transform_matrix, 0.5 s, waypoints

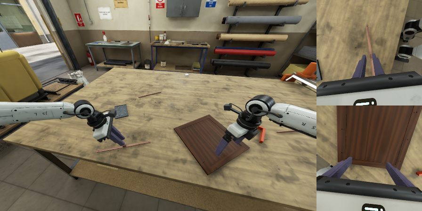R 495 -264 835, 0 0 -100, 59 -81 0, 128. L 437 274 811, 14 -33 -94, -92 -39 0, 23. Base. Camera 154 17 1316, 77 15 -62, 20 -98 0
right matrix: 0.805 0.593 -0.002 0.495 0.593 -0.805 0.003 -0.264 0.000 -0.003 -1.000 0.835; gripper: 0.128
left matrix: 0.367 -0.920 0.139 0.437 -0.860 -0.392 -0.326 0.274 0.354 0.001 -0.935 0.811; gripper: 0.023
base: 0.000 0.000 0.000

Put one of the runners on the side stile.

right matrix: 0.805 0.593 -0.002 0.495 0.593 -0.805 0.003 -0.264 0.001 -0.003 -1.000 0.835
left matrix: 0.365 -0.920 0.139 0.432 -0.860 -0.391 -0.329 0.266 0.357 0.001 -0.934 0.783
